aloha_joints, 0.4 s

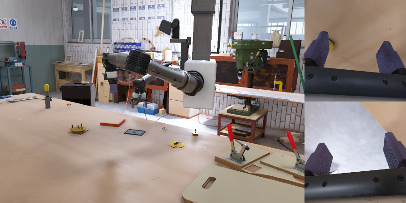R joints 94 53 -111 116 85 -73 -56, 457 -254 73, 1 0 -100, 88 48 1, 93. L joints 123 51 -112 108 115 -90 73, 470 261 291, -8 -2 -100, -34 94 0, 86. Torso joints 237. Base. Camera -45 1664 557, 20 -96 -22, -98 -21 1
[2.138, 0.891, -1.951, 1.889, 2.004, -1.564, 1.269, 0.91, 1.648, 0.930, -1.938, 2.026, 1.475, -1.274, -0.970, 0.99, 0.237, 0.000, 0.000, 0.000]

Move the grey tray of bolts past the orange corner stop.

[2.139, 0.893, -1.952, 1.890, 2.004, -1.567, 1.269, 0.91, 1.647, 0.930, -1.939, 2.030, 1.473, -1.272, -0.965, 0.99, 0.237, -0.012, -0.025, 0.247]
